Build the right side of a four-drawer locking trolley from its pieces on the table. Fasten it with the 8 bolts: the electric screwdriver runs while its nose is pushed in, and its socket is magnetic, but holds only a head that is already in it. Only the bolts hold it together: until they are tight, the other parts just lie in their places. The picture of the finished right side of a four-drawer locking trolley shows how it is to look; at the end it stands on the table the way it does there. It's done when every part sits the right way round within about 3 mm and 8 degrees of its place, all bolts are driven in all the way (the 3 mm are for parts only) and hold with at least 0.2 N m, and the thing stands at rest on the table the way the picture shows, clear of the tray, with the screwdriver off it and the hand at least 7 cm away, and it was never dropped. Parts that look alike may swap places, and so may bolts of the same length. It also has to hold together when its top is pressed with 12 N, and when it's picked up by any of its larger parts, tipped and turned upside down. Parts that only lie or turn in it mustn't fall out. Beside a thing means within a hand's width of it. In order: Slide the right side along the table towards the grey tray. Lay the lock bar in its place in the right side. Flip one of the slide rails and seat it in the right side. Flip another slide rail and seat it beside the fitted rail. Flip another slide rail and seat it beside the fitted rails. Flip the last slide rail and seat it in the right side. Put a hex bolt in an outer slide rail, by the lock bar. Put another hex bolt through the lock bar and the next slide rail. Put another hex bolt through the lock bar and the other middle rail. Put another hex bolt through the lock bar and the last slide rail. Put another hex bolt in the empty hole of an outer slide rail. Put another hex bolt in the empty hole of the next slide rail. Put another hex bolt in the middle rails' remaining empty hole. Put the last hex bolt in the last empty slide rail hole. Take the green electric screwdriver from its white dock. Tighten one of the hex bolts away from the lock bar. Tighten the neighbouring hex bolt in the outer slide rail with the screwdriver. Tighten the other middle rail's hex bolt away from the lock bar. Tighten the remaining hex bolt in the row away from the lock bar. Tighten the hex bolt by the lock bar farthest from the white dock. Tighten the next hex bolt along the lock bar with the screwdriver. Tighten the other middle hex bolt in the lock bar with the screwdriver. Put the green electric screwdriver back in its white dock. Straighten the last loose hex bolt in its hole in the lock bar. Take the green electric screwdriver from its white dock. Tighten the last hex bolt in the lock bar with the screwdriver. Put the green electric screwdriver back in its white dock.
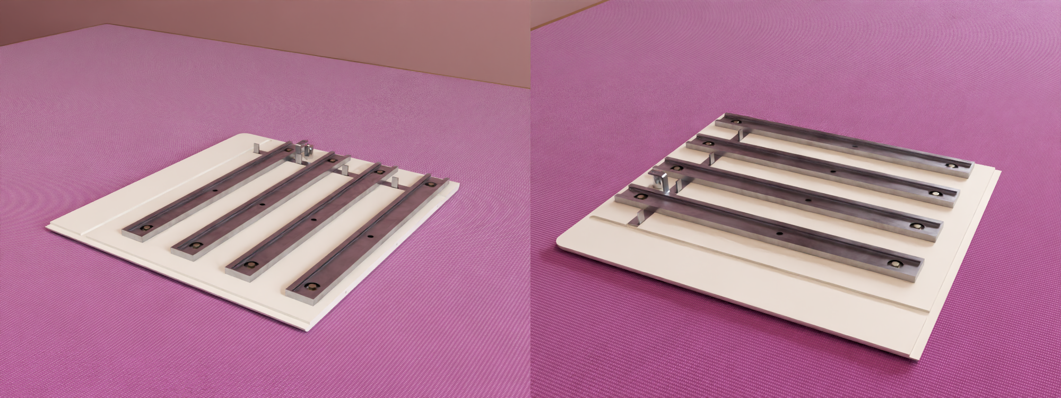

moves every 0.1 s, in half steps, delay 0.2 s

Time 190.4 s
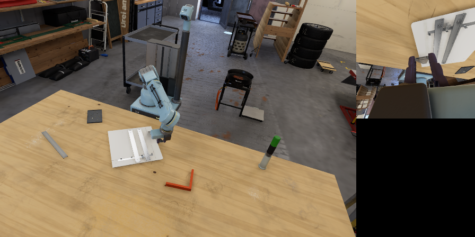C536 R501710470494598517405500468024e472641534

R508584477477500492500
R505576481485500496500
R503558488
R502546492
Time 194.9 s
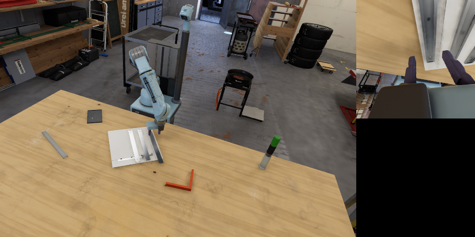C536 R493726514496599513405500468050e457619552

hold
hold
hold
hold
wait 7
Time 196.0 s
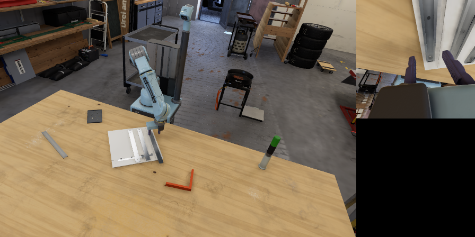C536 R493726514496599513405500468050e457619552

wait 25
R500500500500500500486
R498508493496500499500
R494520484488500497500
R489526478485500496500
R487528478485500494500
R488526482489500495500
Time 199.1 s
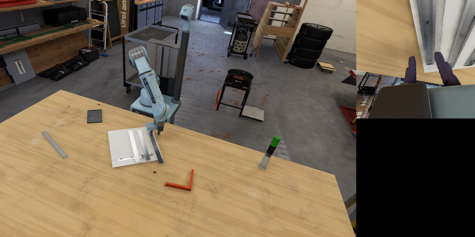C536 R492729512497600509405500468036e456620552

R493520490492500498500
R497516495
R499516498
R500512500
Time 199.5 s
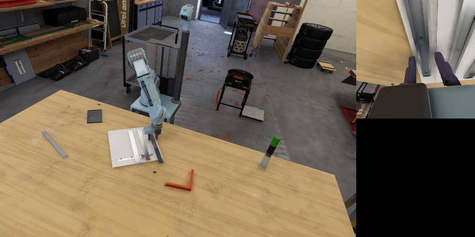C536 R490734508500600501405500468036e455622549

hold
hold
hold
R500500500
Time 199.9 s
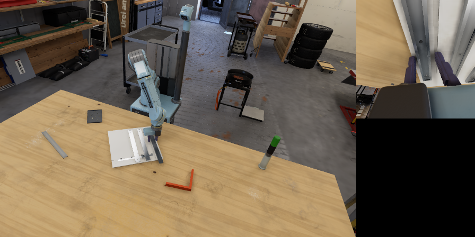C536 R490736508500600500405500468036e456623549

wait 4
R498500499500500500464
hold
R500500500
hold
hold
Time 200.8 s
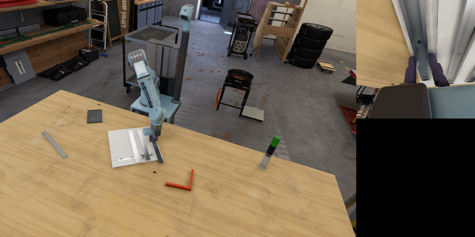C536 R489736508500600500405500468025e456623549

R500488500
R500472500e487486515
R488450499
R470434496
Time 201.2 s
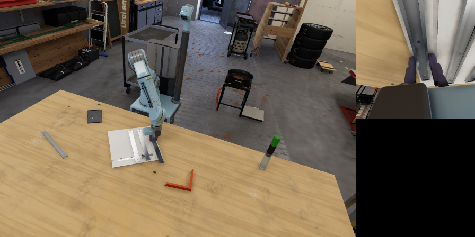C536 R489735508500600501405500468024e455622549

R442444492
R414468489
R400486487
R397494488
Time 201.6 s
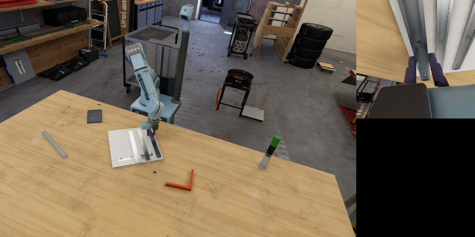C536 R480723507500600500405500468024e447616558

R399500489
R397502488e444512516
R411508490
R431516493
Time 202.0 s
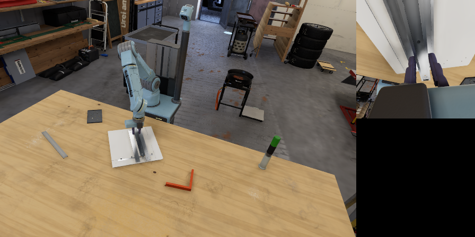C536 R457722504500600501405500468024e435618562

R457522496
R476524497
R487526496
R490528497
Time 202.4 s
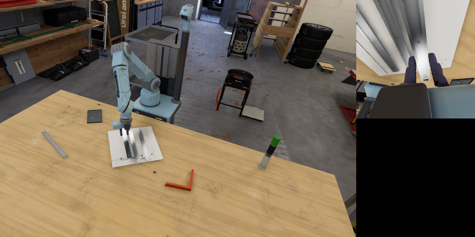C536 R444726503500600501405500468024e429621562

R496528499
R500526500
R500518500
R500506500
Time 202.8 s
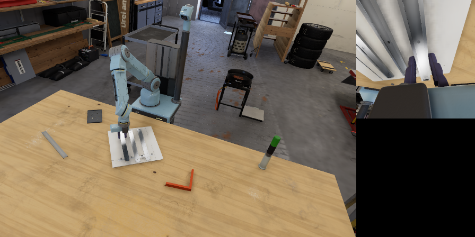C536 R443732503500600501405500468024e428624559

hold
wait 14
R500500500
R500504500
R500508500
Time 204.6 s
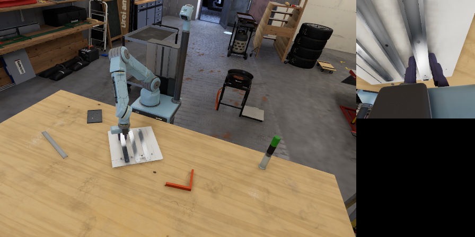C536 R443734503500600501405500468024e428625558

R500508500
R500506500
R500504500
R500504500
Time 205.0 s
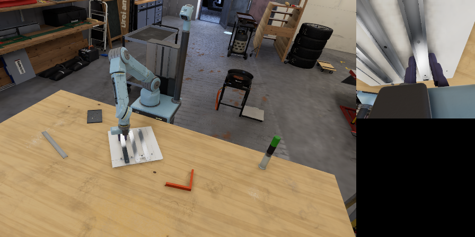C536 R443735503500600501405500468024e428626558

R499502498
R499502498
hold
R502500499
R502500501
